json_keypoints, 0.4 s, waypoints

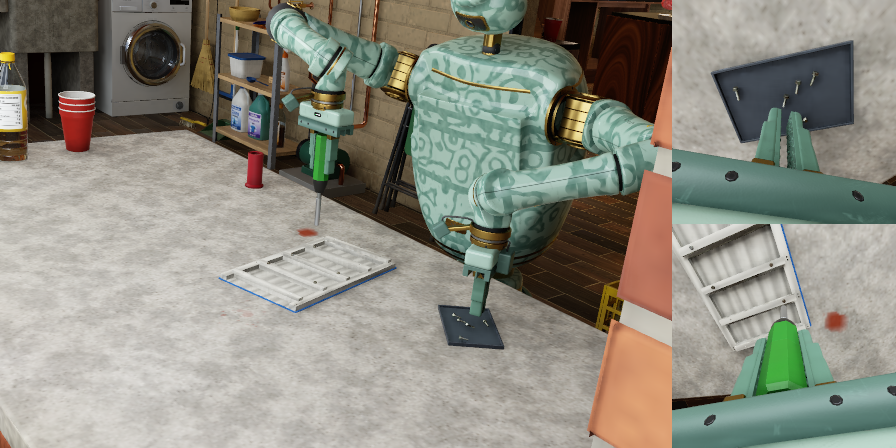R 484 -119 954, 0 0 -100, 0 -100 0, 31. L 486 295 805, 0 0 -100, -94 -34 0, 8. Base. Camera 1642 1023 1415, -69 -64 -34, -70 70 9
{"right": {"points": [484.3, -118.2, 1074.4, 483.7, -93.2, 954.3, 483.7, -143.9, 954.5]}, "left": {"points": [485.5, 295.2, 925.2, 472.7, 290.3, 805.1, 499.2, 300.0, 805.2]}, "base": [0.0, 0.0, 0.000]}

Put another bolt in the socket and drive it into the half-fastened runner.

{"right": {"points": [484.6, -118.9, 1075.2, 483.8, -98.2, 955.2, 483.5, -138.9, 955.1]}, "left": {"points": [485.7, 296.6, 922.2, 472.5, 292.2, 802.2, 499.8, 302.3, 802.3]}, "base": [0.0, -0.5, 0.000]}
